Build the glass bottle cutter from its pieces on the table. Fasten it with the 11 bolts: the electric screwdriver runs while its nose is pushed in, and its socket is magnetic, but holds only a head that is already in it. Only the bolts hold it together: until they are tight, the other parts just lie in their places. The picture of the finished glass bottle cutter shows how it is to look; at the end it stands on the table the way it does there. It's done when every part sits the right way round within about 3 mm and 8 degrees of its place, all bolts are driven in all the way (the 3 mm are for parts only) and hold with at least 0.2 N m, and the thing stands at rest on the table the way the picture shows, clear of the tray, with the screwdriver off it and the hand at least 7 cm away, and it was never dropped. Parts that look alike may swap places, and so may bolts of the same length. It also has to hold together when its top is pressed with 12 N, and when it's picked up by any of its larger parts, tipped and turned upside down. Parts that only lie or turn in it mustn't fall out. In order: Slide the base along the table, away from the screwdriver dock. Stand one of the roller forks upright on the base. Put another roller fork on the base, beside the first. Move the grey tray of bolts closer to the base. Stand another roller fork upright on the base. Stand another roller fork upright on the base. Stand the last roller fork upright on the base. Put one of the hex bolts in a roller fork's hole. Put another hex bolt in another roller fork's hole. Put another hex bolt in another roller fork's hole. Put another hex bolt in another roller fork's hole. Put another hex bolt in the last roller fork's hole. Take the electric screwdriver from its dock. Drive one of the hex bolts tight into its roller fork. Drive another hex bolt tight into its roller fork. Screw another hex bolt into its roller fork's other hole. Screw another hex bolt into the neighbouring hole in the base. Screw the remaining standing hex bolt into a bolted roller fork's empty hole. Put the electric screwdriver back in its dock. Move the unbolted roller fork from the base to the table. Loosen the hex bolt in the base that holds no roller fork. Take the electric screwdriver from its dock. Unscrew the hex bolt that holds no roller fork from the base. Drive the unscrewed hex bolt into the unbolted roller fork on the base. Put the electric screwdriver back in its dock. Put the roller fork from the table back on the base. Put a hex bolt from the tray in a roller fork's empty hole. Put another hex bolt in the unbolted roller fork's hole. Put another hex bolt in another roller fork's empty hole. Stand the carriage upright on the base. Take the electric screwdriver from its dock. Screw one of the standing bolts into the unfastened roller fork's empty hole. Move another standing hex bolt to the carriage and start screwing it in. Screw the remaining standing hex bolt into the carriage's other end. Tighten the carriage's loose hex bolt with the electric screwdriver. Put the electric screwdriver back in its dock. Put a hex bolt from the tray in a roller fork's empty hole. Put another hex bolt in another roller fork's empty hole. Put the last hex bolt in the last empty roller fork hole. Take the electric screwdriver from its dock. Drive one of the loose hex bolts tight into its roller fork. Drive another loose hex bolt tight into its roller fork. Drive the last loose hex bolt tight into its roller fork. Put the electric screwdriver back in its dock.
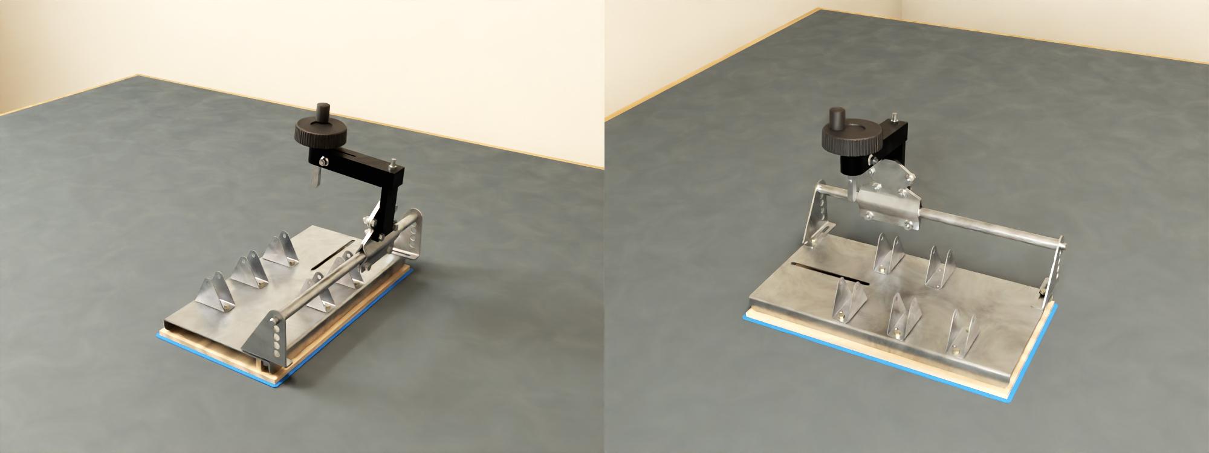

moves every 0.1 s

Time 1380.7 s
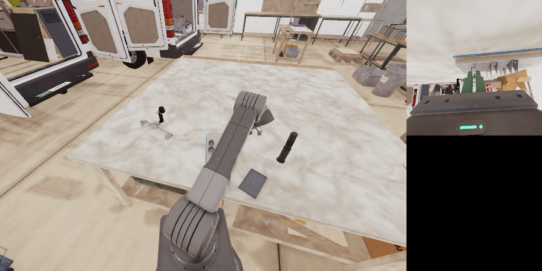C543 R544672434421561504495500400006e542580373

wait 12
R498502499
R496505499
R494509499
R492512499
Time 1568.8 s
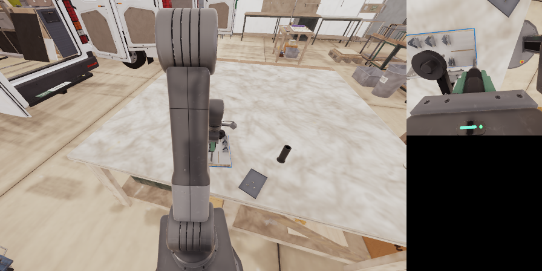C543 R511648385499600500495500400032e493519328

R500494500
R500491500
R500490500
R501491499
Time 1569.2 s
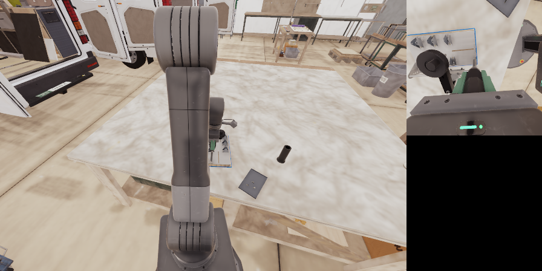C543 R511646385499600500495500400032e493518326

R503492499
R509492497
R517490495
R526489493
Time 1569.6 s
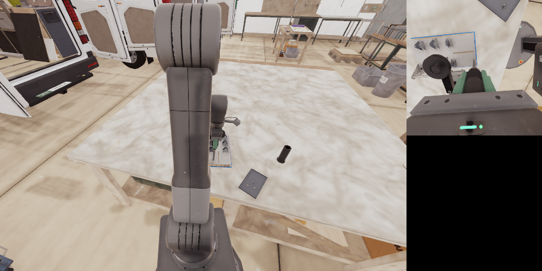C543 R515643384499600500495500400032e494517323

R535491493
R542492492
R544493492
R542493497
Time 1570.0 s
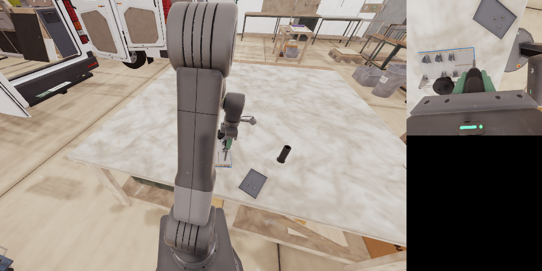C543 R529640381499600500495500400032e500517322

R540495505
R535497515
R528498525
R518498532
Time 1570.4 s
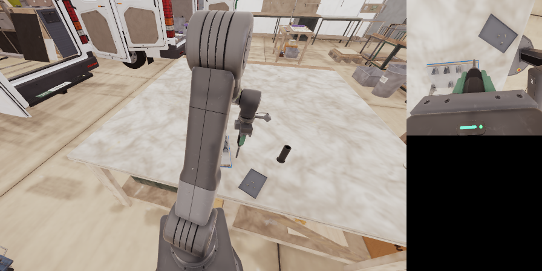C543 R545638385499600500495500400032e507520328

R507500534
R496502535
R485503536
R479503537
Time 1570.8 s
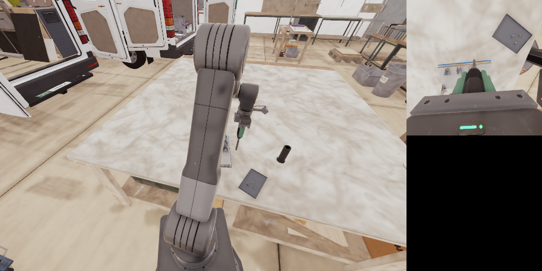C543 R546640402499600500495500400032e508526338

R479502538
R482502534
R483503527
R487504518
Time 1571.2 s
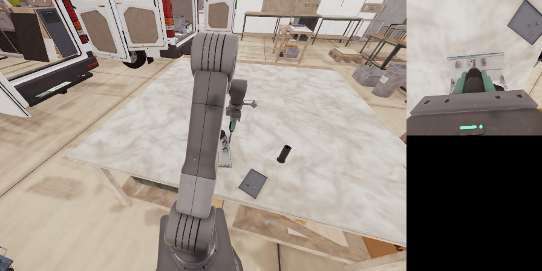C543 R539641417499600500495500400032e506531347

R493504510
R497502504
hold
hold
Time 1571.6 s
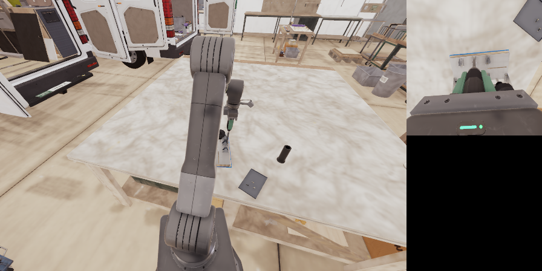C543 R537643420499600500495500400032e505532350

hold
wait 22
R500500499
R500501499
R502504499
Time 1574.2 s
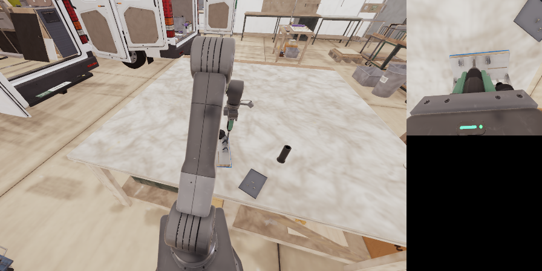C543 R537644420499600500495500400032e505533350

R503507499
R502507500
R501504500
R501501499
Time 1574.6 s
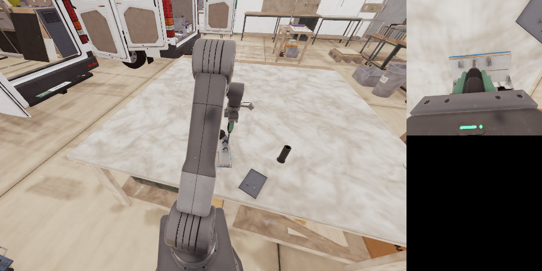C543 R538647420499600500495500400032e506534352

hold
R500500498
R500500498
R501500498
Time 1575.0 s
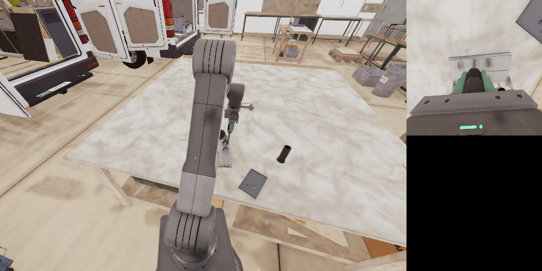C543 R539648420499600500495500400032e506534352

R501499499
R506500497501500505500
R513501495503500512500
R518502493505500516500
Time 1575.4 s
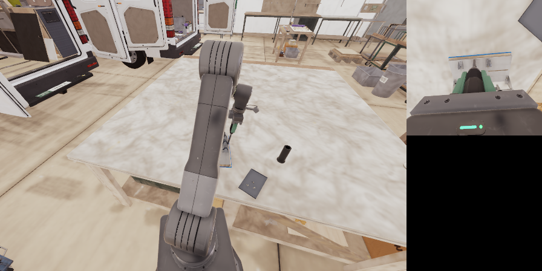C543 R543648419487599503495503400032e511535352

R517503493505500516500
R517503493505500515500
R516504493504500515500
R511503495503500510500
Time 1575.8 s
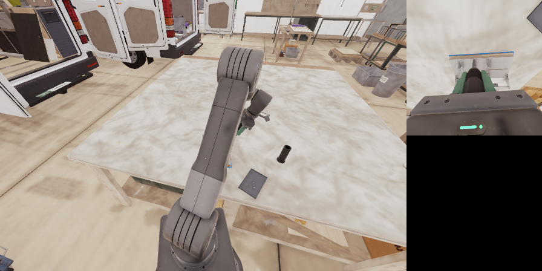C543 R548650417466594510493509401032e523539351

R504500498
hold
R499499498
hold
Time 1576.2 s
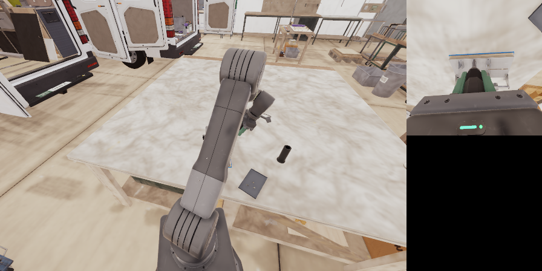C543 R549651416463592511493509401032e524540351

hold
hold
R499499500
R494497502498500494500
R486494503496500487500
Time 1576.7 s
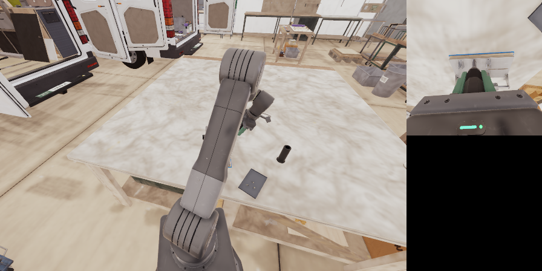C543 R549651416464592511493509401032e523539352

R482494504495500483500
R481495505495500483500
R482496505495500484500
R482497505495500484500
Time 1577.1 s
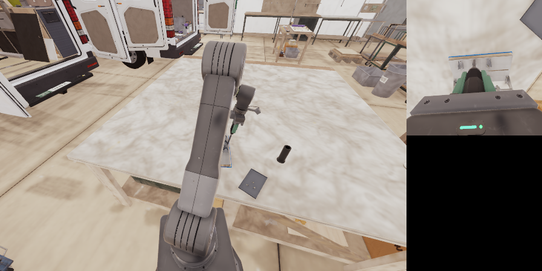C543 R541649419490599503495502400032e511535352

R487498503497500489500
hold
R499499499
hold
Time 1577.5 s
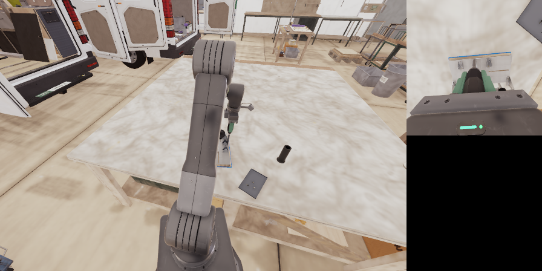C543 R538648420499600500495500400032e506535353

hold
hold
hold
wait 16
R500498499
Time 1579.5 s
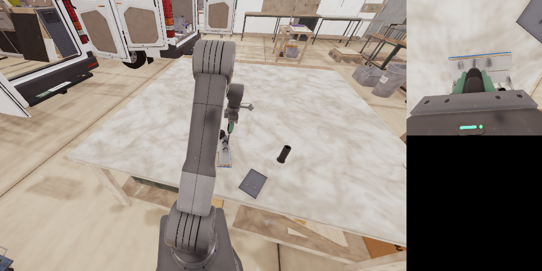C543 R538648420499600500495500400032e506535353

R500497499
R500496499
R500494499
R499493499
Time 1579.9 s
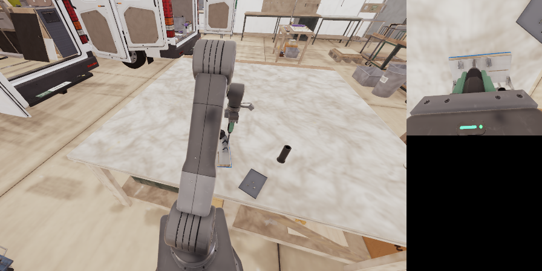C543 R538647420499600500495500400032e506535352

R499492499
R498491498
R499490498
R499489499
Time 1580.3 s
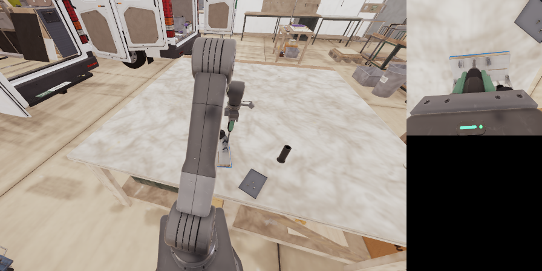C543 R538645420499600500495500400032e506533351

R499483499
R499475498
R498466498
R497462499
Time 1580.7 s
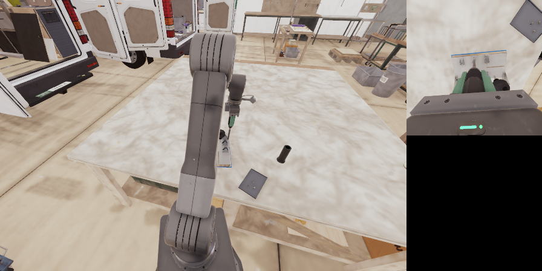C543 R538635419499600500495500400032e505530346

R491466504500500499500
R485474511
R477485519
R471494525
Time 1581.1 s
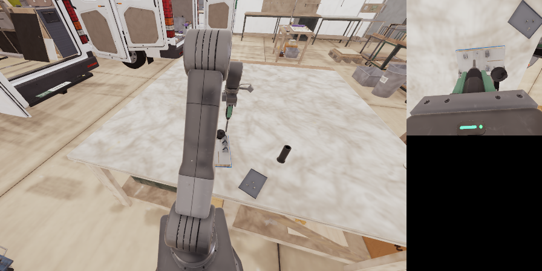C543 R532624424500600500495500400032e501529345

R467498527
R467497526
R469498524
R471502523
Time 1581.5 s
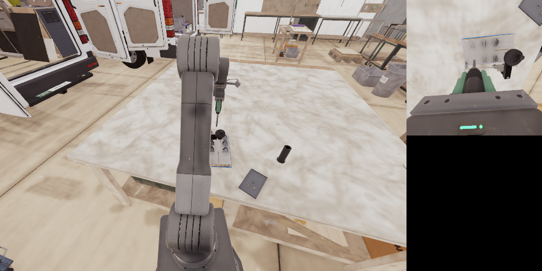C543 R519624436500600500495500400032e496533352

R476510519
R481517513501500499500
R489525508
R494532505
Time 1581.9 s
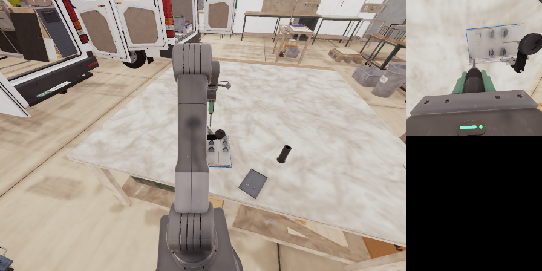C543 R511631442501600500495500400032e492538358

R499531504
R500524505
R500514505
R500508504
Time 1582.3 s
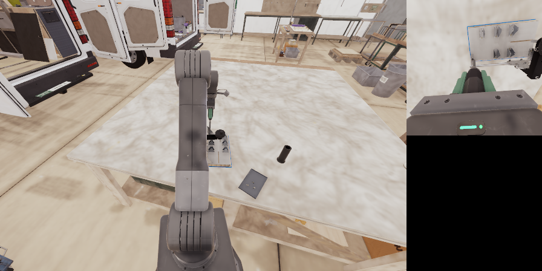C543 R510643445501600500495500400032e492543363

R500502502
hold
hold
hold
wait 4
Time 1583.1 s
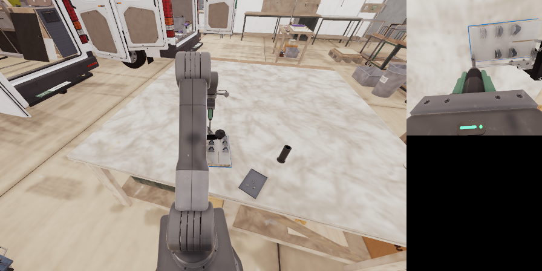C543 R510644446501600500495500400032e492544364

hold
hold
hold
hold
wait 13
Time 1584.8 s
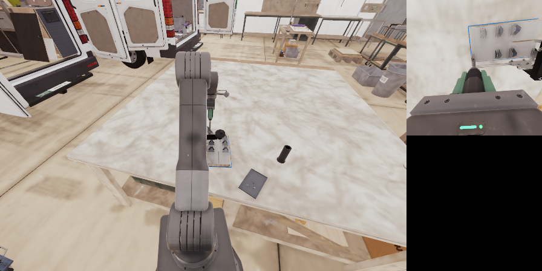C543 R510644446501600500495500400032e492544364

hold
hold
hold
hold
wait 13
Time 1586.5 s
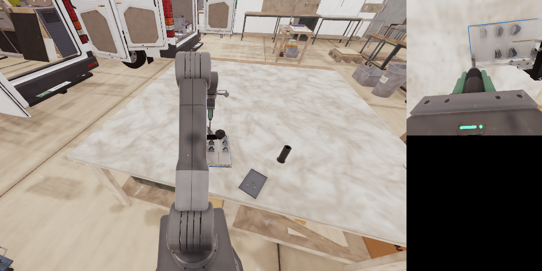C543 R510644446501600500495500400032e492544364

hold
hold
hold
hold
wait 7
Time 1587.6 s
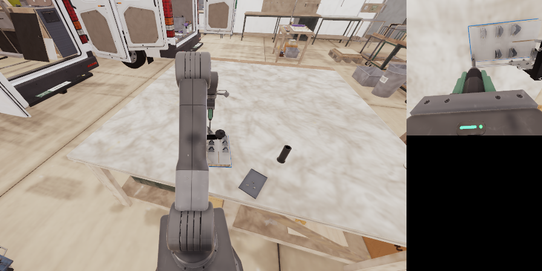C543 R510644446501600500495500400032e492544364

hold
hold
hold
hold
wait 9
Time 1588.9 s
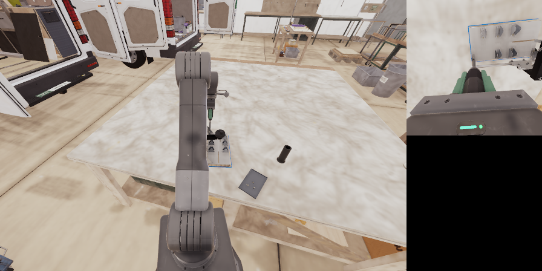C543 R510644446501600500495500400032e492544364

hold
hold
hold
hold
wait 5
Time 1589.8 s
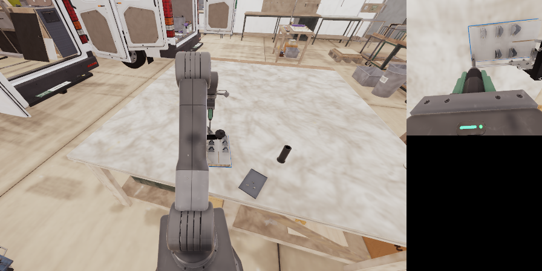C543 R510644446501600500495500400032e492544364

hold
hold
hold
hold
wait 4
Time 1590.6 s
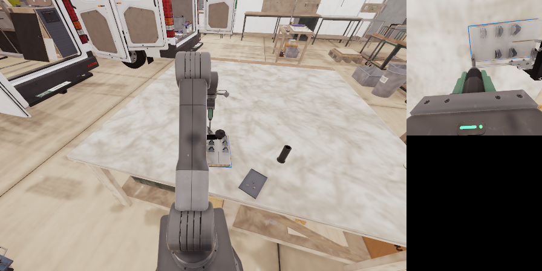C543 R510644446501600500495500400032e492544364

hold
hold
hold
hold
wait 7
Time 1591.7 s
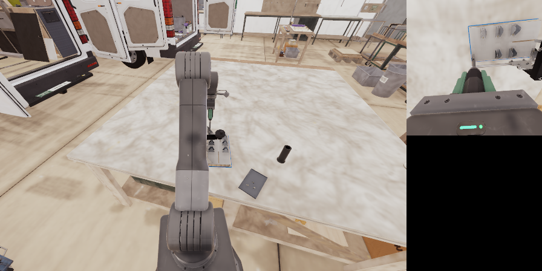C543 R510644446501600500495500400032e492544364

hold
hold
hold
hold
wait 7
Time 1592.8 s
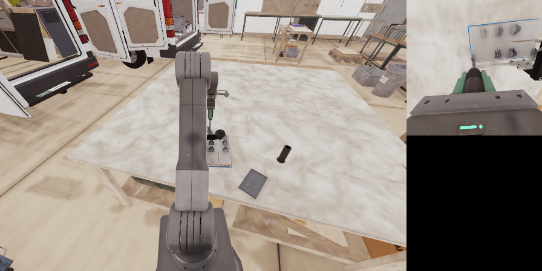C543 R510644446501600500495500400032e492544364

hold
hold
hold
hold
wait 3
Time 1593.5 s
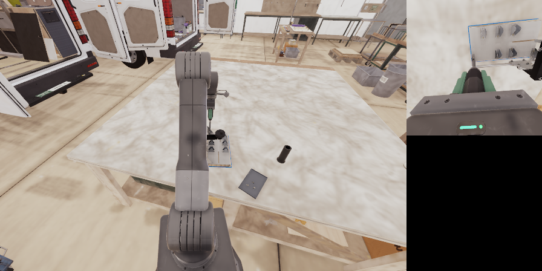C543 R510644446501600500495500400032e492544364

hold
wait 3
R500500499
R499502500
R499504500
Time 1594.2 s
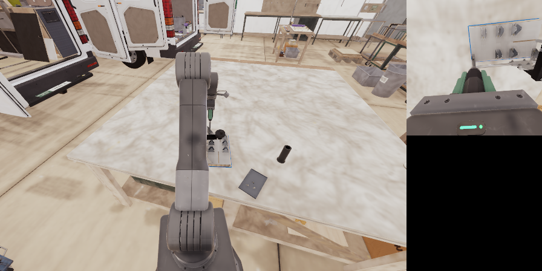C543 R510645446501600500495500400032e492544365

R499504501
R499503500
R499501500
hold
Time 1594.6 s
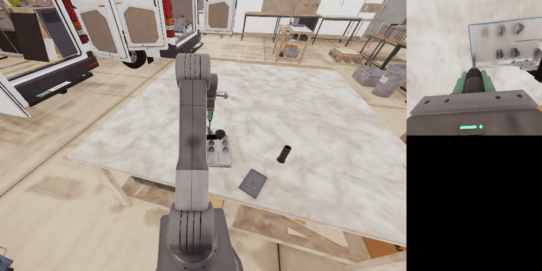C543 R510647447501600500495500400032e492546365

R498499499
hold
R499499498
hold
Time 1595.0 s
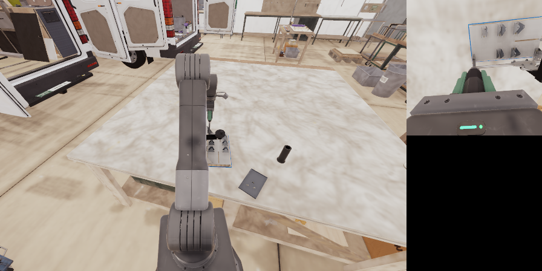C543 R510647446501600500495501400032e492546366

R501499498
R502498499
R501498500
hold
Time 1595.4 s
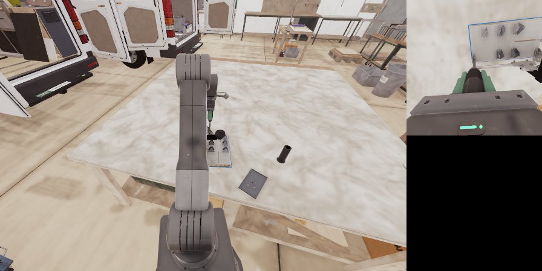C543 R510647447501600500495500400032e492546366

R498498500
R497498499
R497498498
hold
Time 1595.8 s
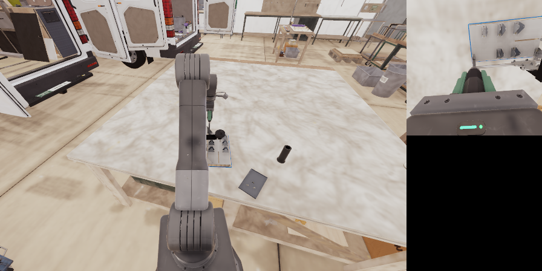C543 R509647446501600500495500400032e492546366

R500498497
R501498498
R502498498
R502498500499500500500
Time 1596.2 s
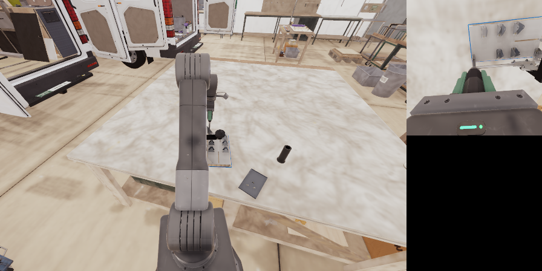C543 R510647446501600501495501400032e492545365

R502498500
R500499501
hold
R498499500
